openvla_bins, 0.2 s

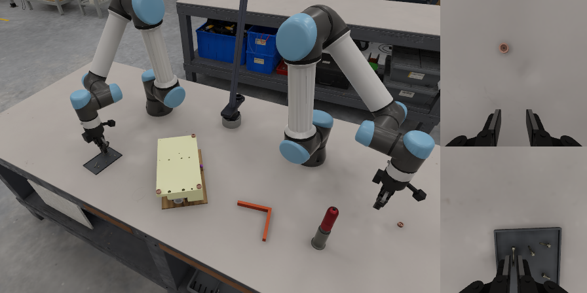R -540 10 1266, 3 72 69, 79 41 -46, 8. L 564 190 966, 2 72 69, -62 55 -56, 34. Camera 911, -2 -72 -69

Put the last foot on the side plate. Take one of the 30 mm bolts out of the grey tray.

128 128 128 128 128 128 27 161 147 124 129 126 127 101
